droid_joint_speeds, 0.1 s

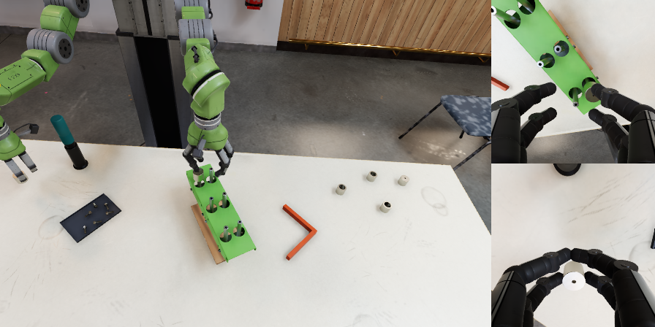R joints 7 5 43 51 138 122 81, 552 -260 855, 1 0 -100, 65 76 1, 0, tips 18 -8 142, 18 4 140, -18 21 146, -18 -20 146. L joints 12 18 59 29 50 -134 116, 601 304 987, 1 0 -100, -21 -98 0, 42, tips 18 29 147, 18 -29 147, -18 -29 147, -18 29 147. Torso joints 763. Base. Camera 1121 370 1591, -66 4 -75, -2 100 7

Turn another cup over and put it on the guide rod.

[-0.19, -0.06, 0.04, 0.22, -0.18, 0.27, 0.98, 1.00, 0.000, 0.000, 0.000, 0.000, 0.000, 0.000, 0.000, 0.000, 0.000, 0.000, 0.000, 0.000, 0.29, 0.26, -0.27, -0.09, -0.08, 0.10, -0.36, 0.67, 0.000, 0.000, 0.000, 0.000, 0.000, 0.000, 0.000, 0.000, 0.000, 0.000, 0.000, 0.000, 0.000, 0.000, 0.000, 0.00]
